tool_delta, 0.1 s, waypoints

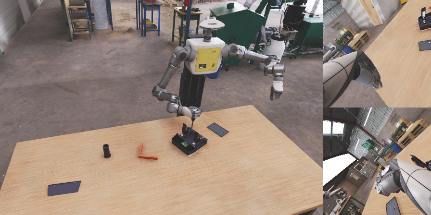R 337 915 1254, 96 -1 28, 28 -3 -96, 0, tips 22 62 116, 21 39 76, 6 38 75, -10 34 69. L 882 874 1363, 0 100 0, 16 0 99, 0, tips 19 -46 122, 20 -56 123, 7 -48 70, -11 -45 63. Base. Camera 1892, 2 58 81, 100 -4 0

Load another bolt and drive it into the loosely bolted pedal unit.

R501500500500500500500t501507496i501508485m500509488r500511490 L500500500500499500501t500498499i500502498m500500500r500499499 B500500500
